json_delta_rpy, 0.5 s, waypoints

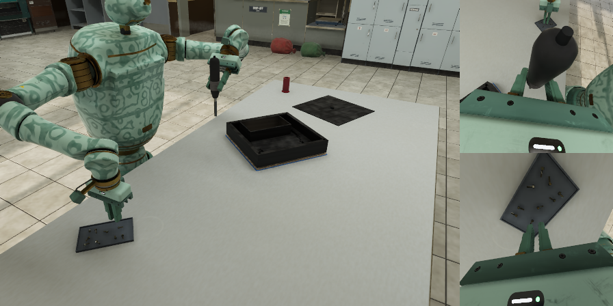R 467 -473 808, -9 5 -99, -99 -12 8, 10. L 501 13 1051, 0 -75 -67, -100 0 0, 35. Base. Camera 1086 -910 1407, -43 75 -50, 87 49 0

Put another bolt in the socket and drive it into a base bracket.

{"right": {"position": {"x": -12.2, "y": -13.8, "z": 1.6}, "rotation": {"roll": 4.0, "pitch": -2.9, "yaw": 42.2}}, "left": {"position": {"x": -0.3, "y": 0.3, "z": 1.5}, "rotation": {"roll": -0.1, "pitch": -0.1, "yaw": 0.0}, "grip": 0.00}, "base": {"forward": 0.0, "left": -0.2, "turn_left": 0.0}}
